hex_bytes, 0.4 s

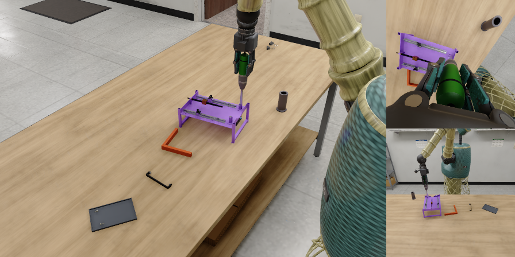R 182 674 1267, -1 100 -1, 89 0 -46, 35. Base. Camera 946, -2 61 79, 100 3 0

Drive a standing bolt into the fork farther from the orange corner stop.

8107826A9800800800FF2800800800
